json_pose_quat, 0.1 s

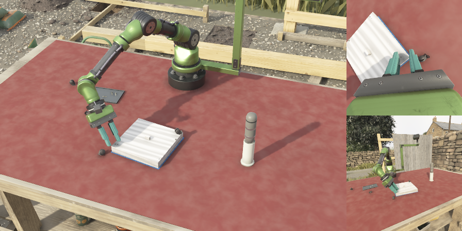R 547 -85 52, 25 52 -82, 79 -59 -14, 28. Camera 1655 613 1116, -74 -31 -60, -37 93 -2
{"arm": {"position": [0.547, -0.085, 0.052], "rotation": [0.190, -0.861, -0.409, -0.235], "gripper": 0.028}}

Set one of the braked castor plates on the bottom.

{"arm": {"position": [0.544, -0.088, 0.063], "rotation": [0.189, -0.863, -0.405, -0.236], "gripper": 0.033}}
